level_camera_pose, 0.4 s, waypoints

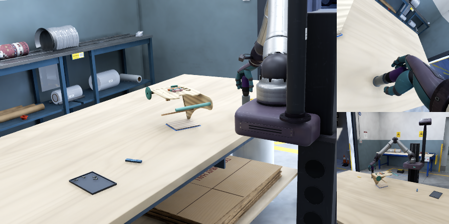R 338 493 2000, 2 100 1, -50 0 86, 67, tips 15 6 125, 21 88 126, 4 88 125, -13 87 121, -27 89 109. Base. Camera 622, -2 28 96, 100 6 0
R584623750502600501450500586067t500500500i500500500m500500500r500500500l500500500 B500500500

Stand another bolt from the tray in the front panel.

R584598750501600501450500586067m500501500l500501500
